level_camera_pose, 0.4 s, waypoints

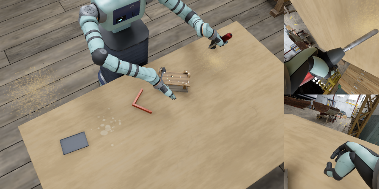R 181 1369 825, 46 86 20, 49 -6 -87, 5, tips 15 27 90, 15 52 92, 5 36 62. L 517 1273 1174, 70 37 61, -47 -40 79, 0, tips 12 -35 102, 17 -39 103, 4 -34 101. Base. Camera 1492, 0 86 52, 100 0 0
R545842456546586520549494413005t500500500i500500500m500500500 L629818543570537561453460579000t500500500i500500500m500500500 B500500500

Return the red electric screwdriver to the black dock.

R545842457547586520549494413005t500501500m500500499 L635813573588534532466499594000t507480491i498522485m501503498
